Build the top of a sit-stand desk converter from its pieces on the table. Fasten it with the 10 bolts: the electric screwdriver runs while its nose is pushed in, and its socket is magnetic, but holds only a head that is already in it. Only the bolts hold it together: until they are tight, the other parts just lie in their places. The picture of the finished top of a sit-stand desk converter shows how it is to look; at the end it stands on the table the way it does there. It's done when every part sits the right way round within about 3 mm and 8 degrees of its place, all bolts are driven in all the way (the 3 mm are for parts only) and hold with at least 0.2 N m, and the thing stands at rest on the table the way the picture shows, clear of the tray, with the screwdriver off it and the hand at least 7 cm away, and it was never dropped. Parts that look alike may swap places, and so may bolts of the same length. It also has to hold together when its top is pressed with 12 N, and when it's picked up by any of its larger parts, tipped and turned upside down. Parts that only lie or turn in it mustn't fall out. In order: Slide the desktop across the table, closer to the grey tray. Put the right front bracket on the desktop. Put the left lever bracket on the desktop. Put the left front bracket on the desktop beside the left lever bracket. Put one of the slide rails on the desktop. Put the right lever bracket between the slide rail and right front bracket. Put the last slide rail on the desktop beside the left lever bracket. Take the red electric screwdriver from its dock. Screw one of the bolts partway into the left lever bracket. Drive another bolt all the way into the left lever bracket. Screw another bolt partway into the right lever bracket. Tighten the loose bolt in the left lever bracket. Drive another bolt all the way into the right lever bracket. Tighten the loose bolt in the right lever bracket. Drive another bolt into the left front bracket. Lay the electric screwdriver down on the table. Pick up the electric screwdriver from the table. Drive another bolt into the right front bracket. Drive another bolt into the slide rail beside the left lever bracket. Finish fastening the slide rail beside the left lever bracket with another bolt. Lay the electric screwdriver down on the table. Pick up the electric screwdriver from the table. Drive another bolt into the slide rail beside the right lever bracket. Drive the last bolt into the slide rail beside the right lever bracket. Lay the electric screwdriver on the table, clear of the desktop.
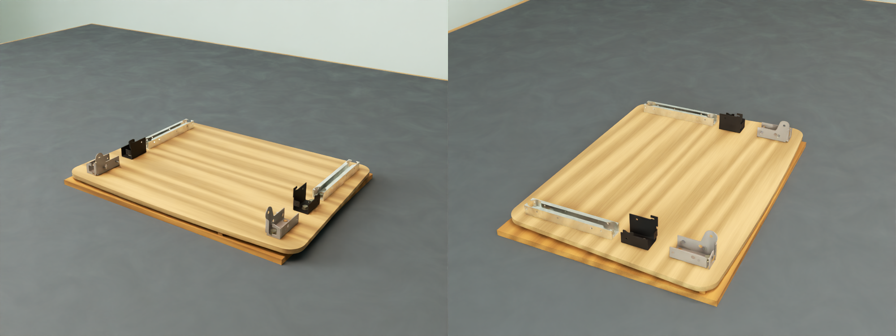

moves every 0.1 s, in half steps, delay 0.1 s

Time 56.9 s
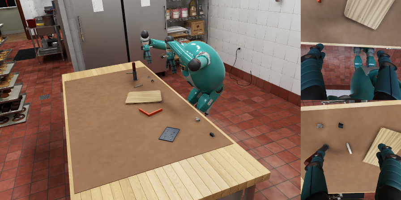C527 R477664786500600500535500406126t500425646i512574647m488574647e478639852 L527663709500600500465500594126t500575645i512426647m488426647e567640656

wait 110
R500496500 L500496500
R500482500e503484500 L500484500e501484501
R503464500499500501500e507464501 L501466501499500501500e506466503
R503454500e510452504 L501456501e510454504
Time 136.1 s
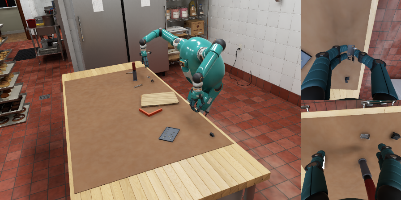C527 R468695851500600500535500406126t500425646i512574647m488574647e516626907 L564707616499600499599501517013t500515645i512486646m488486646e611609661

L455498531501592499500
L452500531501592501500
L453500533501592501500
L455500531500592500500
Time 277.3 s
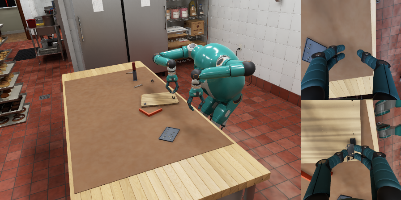C527 R530707690500600500600500506012t500485645i512514646m488514647e504657757 L561695598500600500600500508029t500524645i512478646m488477646e635628587

R511518466
R503518486500502500500
R501510496
hold
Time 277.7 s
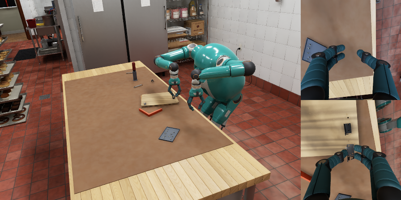C527 R533710684500600500600500503012t500485645i512514646m488514647e505658753 L561695598500600500600500508029t500524645i512478646m488477646e635628587

hold
hold
hold
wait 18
R500504500500498500500
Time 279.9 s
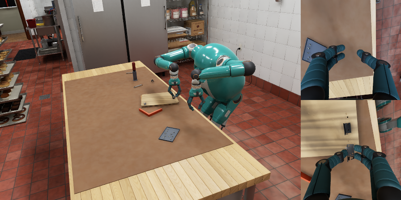C527 R533710684500600500600500503012t500485645i512514646m488514647e505658753 L561695598500600500600500508029t500524645i512478646m488477646e635628587

R497514500500496500500
R497526500500496500500
R499534501500496500500
R499536501
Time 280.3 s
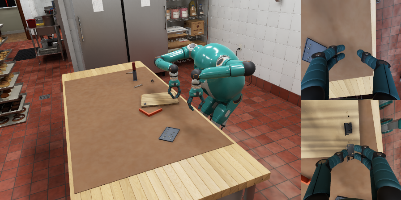C527 R532715684500600500600500506012t500485645i512514646m488514647e505661753 L561695598500600500600500508029t500524645i512478646m488477646e635628587

R499528501
R500518500
hold
R500502500
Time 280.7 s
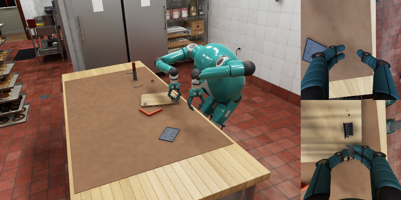C527 R532719684500600500600500507012t500485645i512514646m488514647e506664754 L561695598500600500600500508029t500524645i512478646m488477646e635628587

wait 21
R500502500
R500504500
hold
R499502499
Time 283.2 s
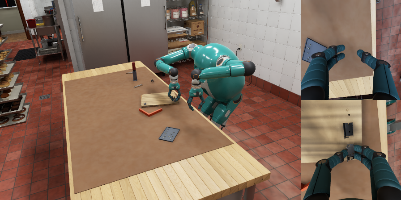C527 R532720684500600500600500507012t500485645i512514646m488514647e506664754 L561695598500600500600500508029t500524645i512478646m488477646e635628587

R499502499
R500502500
R500502500
R500504500m500491496
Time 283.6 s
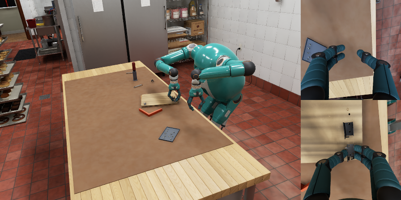C527 R532720684500600500600500507012t500485645i512514646m488514647e506664754 L561695598500600500600500508029t500524645i512478646m488477646e635628587

hold
R500500500
hold
hold
hold
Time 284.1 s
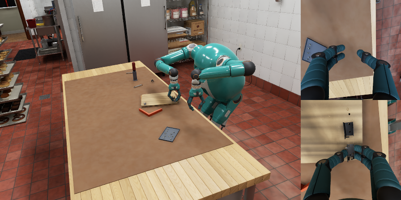C527 R532721684500600500600500507012t500485645i512514646m488514646e506664754 L561695598500600500600500508029t500524645i512478646m488477646e635628587

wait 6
R503502500m500491497
hold
R503502503
hold
R500502503
hold
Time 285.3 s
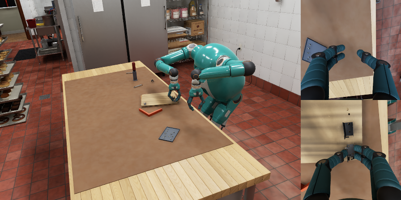C527 R532721684500600500600500507012t500485645i512514646m488514646e506664754 L561695598500600500600500508029t500524645i512478646m488477646e635628587

R499502501500500500500
R499502499
hold
hold
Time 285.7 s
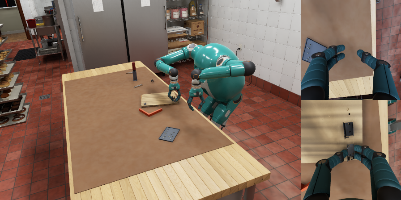C527 R532721684500600500600500507012t500485645i512514646m488514646e506664754 L561695598500600500600500508029t500524645i512478646m488477646e635628587

R501502499
hold
hold
R501502501
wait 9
R500504500501500499500
hold
R500500500500500500500
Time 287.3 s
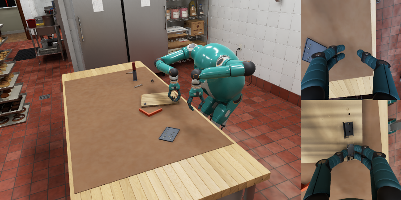C527 R532721684500600500600500507012t500485645i512514646m488514646e506664754 L561695598500600500600500508029t500524645i512478646m488477646e635628587

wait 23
Rt500510496
Rt500505498i500496499m500496499
Rt500499500i500501500m500501500
Rt500498500i500502500m500502500
Rt500497500i500503500m500503500
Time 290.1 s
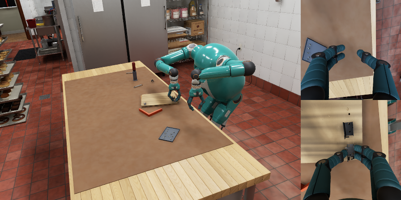C527 R532720684500600500600500507015t500483645i512516647m488516647e506664754 L561695598500600500600500508029t500524645i512478646m488477646e635628587

Rt500497500i500504500m500504500
Rt500494500i500506500m500506500
Rt500493500
Rt500495500
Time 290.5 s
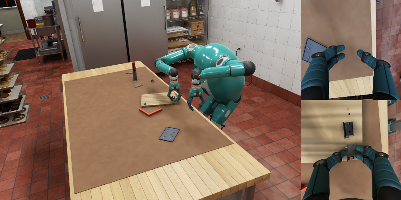C527 R532721684500600500600500507026t500478645i512521647m488521646e506664754 L561695598500600500600500508029t500524645i512478646m488477646e635628587

Rt500498500
hold
Rt500501500m500502500
hold
Rm500501500
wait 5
R501492501
R501480501
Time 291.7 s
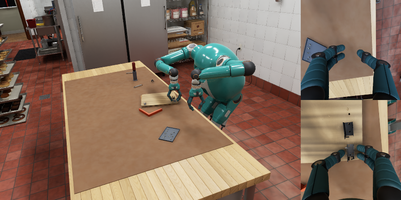C527 R532720684500600500600500507029t500477645i512522647m488523646e506664754 L561695598500600500600500508029t500524645i512478646m488477646e635628587

R500466500
R501458499
R501460499
R500468500
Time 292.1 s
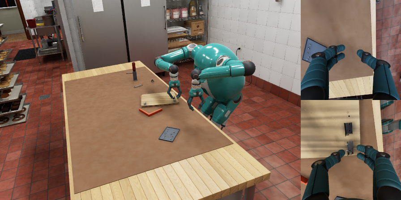C527 R532712684500600500600500507029t500477645i512522647m488523646e505660753 L561695598500600500600500508029t500524645i512478646m488477646e635628587

R499480501
hold
hold
hold
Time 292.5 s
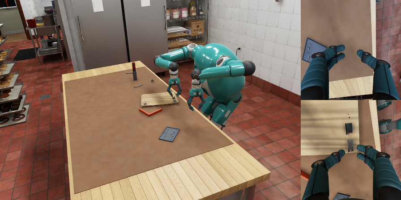C527 R532709684500600500600500507029t500477645i512522647m488523646e505658753 L561695598500600500600500508029t500524645i512478646m488477646e635628587

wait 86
R493498507500504500500t500491500i500509500m500508500
R483492520500510500500t500489500i500511500m500510500
R468490538500516500500t500491500
R452494557500526500500
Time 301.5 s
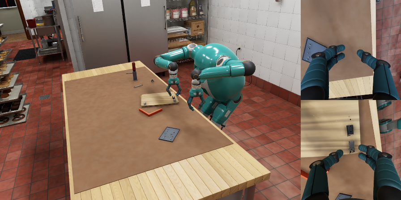C527 R530708687500600500600500502045t500468645i512530647m488530647e504658758 L561695598500600500600500508029t500524645i512478646m488477646e635628587

R442500570500532500500
R437502575500534500500
R435502577501536499500
R434500578501536499500
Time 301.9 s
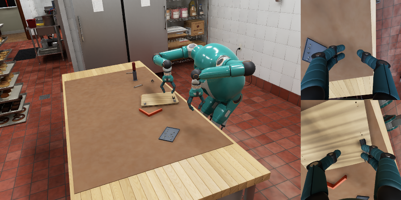C527 R517708702500600500597500478050t500466645i512533647m488533647e502657778 L561695598500600500600500508029t500524645i512478646m488477646e635628587

R434500578500536500500
R434500578500536500500e512484585
R437500578500536500500
R437500578501536501500
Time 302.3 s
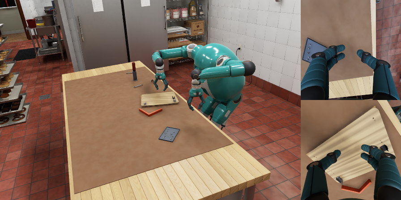C527 R502708719501600499588499452050t500466645i512533647m488533646e504654796 L561695598500600500600500508029t500524645i512478646m488477646e635627587

R435500577501536501500
R434500575500536500500
R435500577500536500500
R434500578500536500500
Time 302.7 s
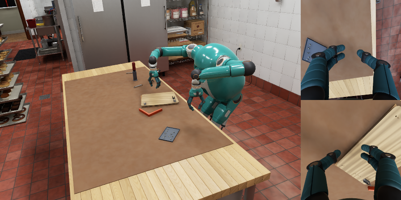C527 R488708736501600499571499430050t500466645i512533647m488533647e509652810 L561695598500600500600500508029t500524645i512478646m488477646e635628587

R434500578500536500500
R434500578501536501500e519482535
R434500578501536501500
R434500578500536500500
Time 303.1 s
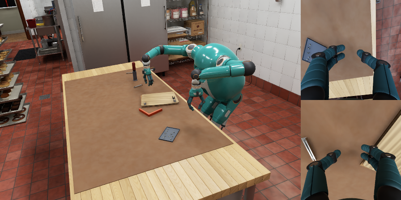C527 R473708754500600500549500413050t500466645i512533647m488533646e513649818 L561695598500600500600500508029t500524645i512478646m488477646e635628587

R435502577500536500500
R437502575501536501500
R441500568501532501500
R448500561501528501500
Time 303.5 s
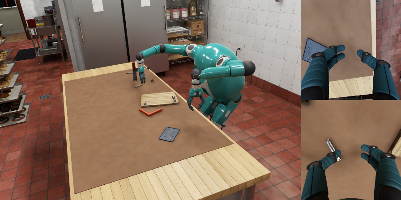C527 R459708770500600499524499403050t500466645i512533647m488533646e515648820 L561695598500600500600500508029t500524645i512478646m488477646e635628587

R456500550500524500500
R469500537500518500500
R482498521501510501500
hold
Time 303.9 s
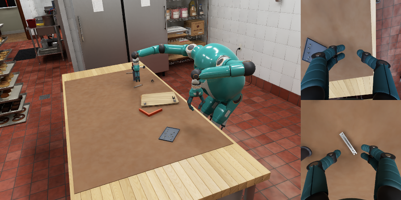C527 R451708780501600499508499400050t500466645i512533647m488533646e514649820 L561695598500600500600500508029t500524645i512478646m488477646e635628587

hold
hold
hold
hold
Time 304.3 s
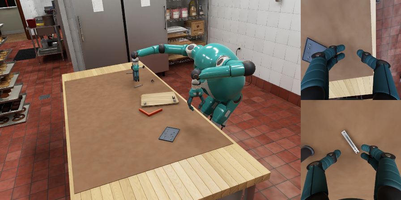C527 R451708781500600500507500400050t500466645i512533647m488533646e514649819 L561695598500600500600500508029t500524645i512478646m488477646e635628587

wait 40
R500502500500498500500
R500508500500482500500
R503516500500462500500e501498501
R503522500500448500500
R503522500499442501500
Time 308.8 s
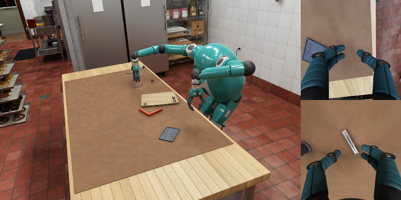C527 R451710781500600500526500404050t500466645i512533647m488533646e515649820 L561695598500600500600500508029t500524645i512478646m488477646e635627587

R503522500500450500500
R500512500500464500500
R501508499500482500500
hold
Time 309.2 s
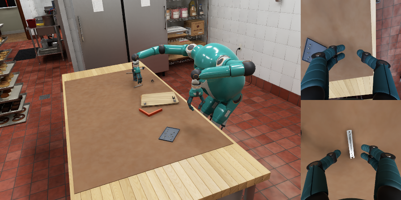C527 R451714781500600500556500417050t500466645i512533647m488533646e515651820 L561695598500600500600500508029t500524645i512478646m488477646e635627587

R500500500500500500500
hold
R500500500
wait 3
Rt500494502i500506502m500506502
Rt500481504i500519503m500519503
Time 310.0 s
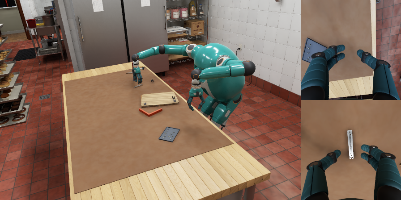C527 R451714780500600500557500418052t500465646i512534647m488534647e515651820 L561695598500600500600500508029t500524645i512478646m488477646e635627587

Rt500469502i500530502m500528502
Rt500467498i500529499m500533498
Ri500522497m500524497
Rt500488497i500513497
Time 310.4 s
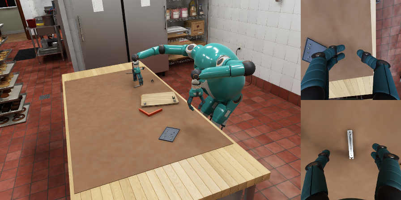C527 R451714780500600500557500418122t500429647i512567649m488569648e515651820 L561695598500600500600500508029t500524645i512478646m488477646e635627587

hold
hold
hold
hold
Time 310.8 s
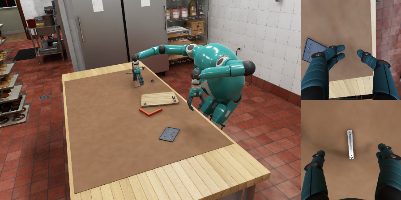C527 R451714781500600500557500418126t500424645i512574647m488574647e515651820 L561695598500600500600500508029t500524645i512478646m488477646e635627587

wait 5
R500502500t500508500i500493500m500493500
R500506500t500513500i500488500m500488500
R500512500i500489500
R500518500t500509499i500490499m500490499
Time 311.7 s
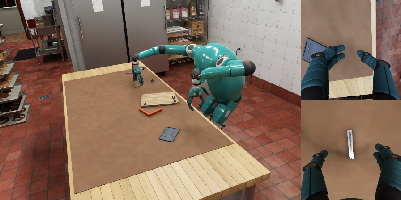C527 R451715780500600500557500418109t500436646i512563647m488563647e515651820 L561695598500600500600500508029t500524645i512478646m488477646e635627587

R500520500500498500500t500507499i500490499m500490499
R500522500t500506500i500489500m500489500
R500522500t500506500i500488500m500488500
R500522500t500507500i500488496m500488496
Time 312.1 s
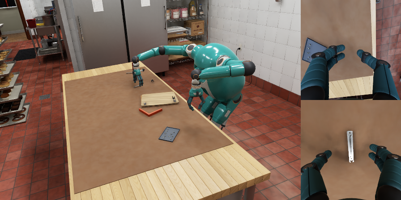C527 R451720781500600500557500418089t500444645i512550647m488550647e515653819 L561695598500600500600500508029t500524645i512478646m488477646e635627587

R500522500t500508500i500488492m500488492
R500522500t500508500i500487485m500487485
R500520500t500509497i500488488m500488488
R500518500t500509493i500490492m500489492
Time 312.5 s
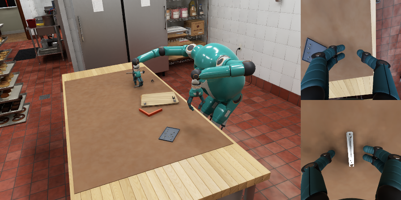C527 R451725781500600500557500418061t500453645i512532633m488532633e515655819 L561695598500600500600500508029t500524645i512478646m488477646e635627587

R500516500t500510490i500490497m500490497
R501514499t500514487i500494499m500494499
R501512499t500513491i500495500m500495500
Rt500509495i500497500m500497500
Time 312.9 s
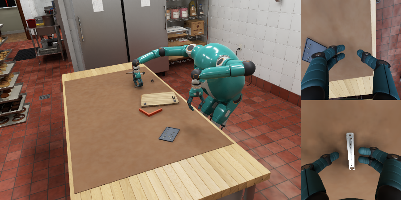C527 R451727781500600500557500418038t500469631i512523630m488523630e515657819 L561695598500600500600500508029t500524645i512478646m488477646e635627587

Rt500506498
Rt500505500
Rt500504500
Rt500505499i500499499m500499499
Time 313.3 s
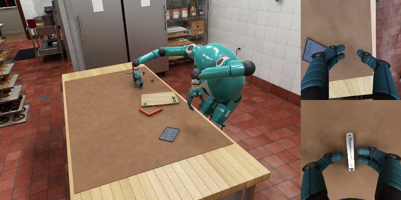C527 R451727781500600500557500418029t500475630i512521630m488521630e515657819 L561695598500600500600500508029t500524645i512478646m488477646e635627587

Rt500506498i500497499m500497499
Rt500507497i500495498m500495498
Rt500505498i500496499m500496499
Rt500497502i500502501m500502501
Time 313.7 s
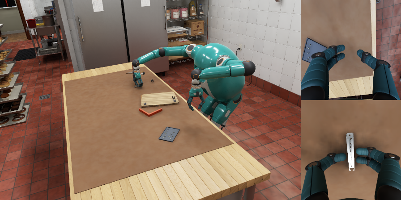C527 R451727781500600500557500418018t500483627i512517629m488517629e515657819 L561695598500600500600500508029t500524645i512478646m488477646e635627587

hold
hold
hold
hold
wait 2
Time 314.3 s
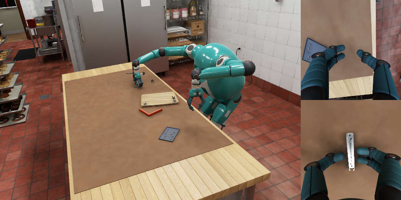C527 R451727781500600500557500418025t500478630i512521630m488521630e515657819 L561695598500600500600500508029t500524645i512478646m488477646e635627587

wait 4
R500502500
R500504500
R500504500
R500504500
R501504501
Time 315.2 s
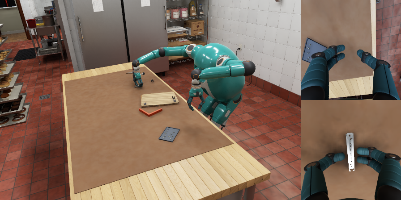C527 R451728781500600500557500418025t500478630i512521630m488521630e515657819 L561695598500600500600500508029t500524645i512478646m488477646e635627587

R501504501
hold
R500502500
R500504500
R500500500
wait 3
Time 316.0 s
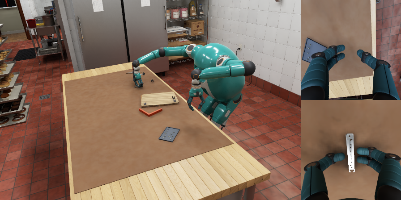C527 R451729781500600500557500418025t500478629i512521630m488521630e515657819 L561695598500600500600500508029t500524645i512478646m488477646e635627587

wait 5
Rt500502500i500499500m500499500
Rt500506500i500495500m500495500
hold
Ri500495500m500495500
Rt500503500i500495500m500495500
Ri500495500m500495500
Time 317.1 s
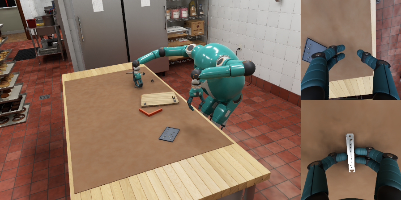C527 R451729781500600500557500418014t500484629i512515630m488515630e515657819 L561695598500600500600500508029t500524645i512478646m488477646e635627587

Rt500503500i500495500m500495500
Rt500498500i500495500m500495500
Rt500500499i500499499m500499499
Rt500503498i500499499m500499499
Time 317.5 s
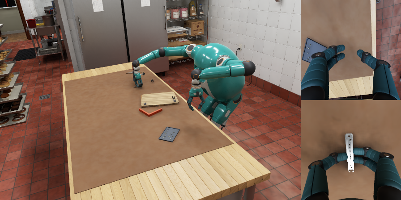C527 R451729781500600500557500418008t500485630i512510631m488510631e515657819 L561695598500600500600500508029t500524645i512478646m488477646e635627587

hold
Rt500503499
Ri500498499m500498499
hold
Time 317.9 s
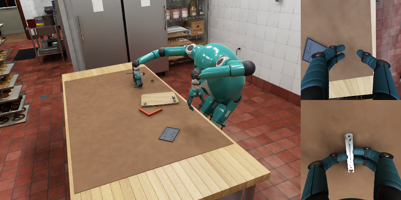C527 R451729781500600500557500418008t500486629i512511630m488511630e515657819 L561695598500600500600500508029t500524645i512478646m488477646e635627587

hold
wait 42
R500496500
R500478500
R500456500
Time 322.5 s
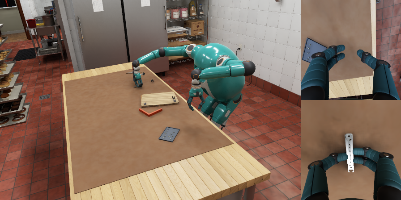C527 R452728781500600500557500418008t500486629i512511630m488511630e515656819 L561695598500600500600500508029t500524645i512478646m488477646e635627587

R500430497
R503416492500506500500
R508422466500530500500
R514442435500556500500
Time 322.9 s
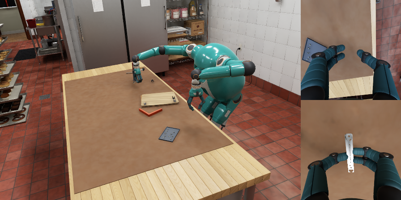C527 R452712779499600500553500415008t500486629i512511630m488511630e515650819 L561695598500600500600500508029t500524645i512478646m488477646e635627587

R519468412501572499500
R522488401501582499500e473504453
R522498398500588500500
R522500398500588500500
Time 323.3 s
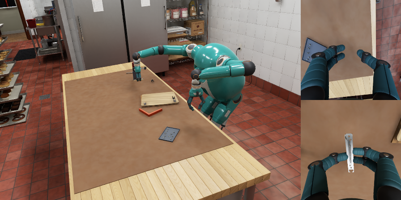C527 R456706760500600500500500400008t500486629i512511630m488511630e509651810 L561695598500600500600500508029t500524645i512478646m488477646e635628587

R522500398500586500500
R522502398499588499500
R522500398500588500500
R524500399500588500500e483506427
